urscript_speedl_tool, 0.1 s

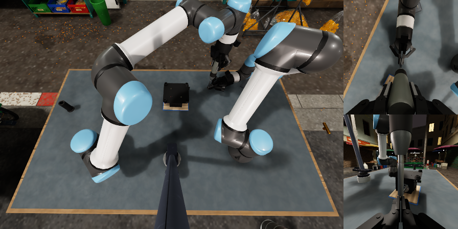R 262 734 552, -93 8 -36, -36 1 93, 2. L 239 535 545, 2 100 0, 46 -1 -89, 36. Camera 842, 0 90 43, 100 0 0

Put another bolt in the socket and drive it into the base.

speedl(in_tool([-0.003, 0.002, 0.004, 0.00, 0.00, 0.00]), a=5) # right
rq_move(255) # right
speedl(in_tool([0.000, 0.000, 0.000, 0.00, 0.00, 0.00]), a=5) # left
rq_move(176) # left
